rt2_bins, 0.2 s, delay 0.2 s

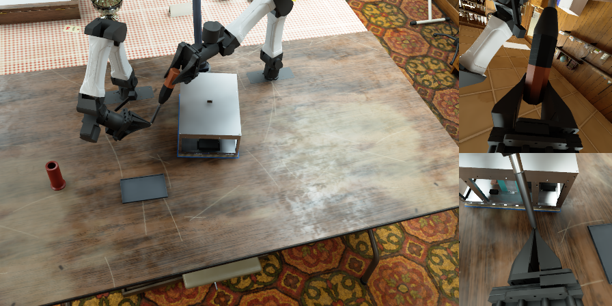R 304 -263 848, 15 80 -59, 98 -6 17, 2. L 285 -176 1026, 53 -84 8, 84 52 -13, 34. Camera 1401 -410 2071, -58 25 -78, 29 95 9

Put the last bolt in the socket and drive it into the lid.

0 127 129 129 129 129 128 254 128 128 128 128 128 128 178
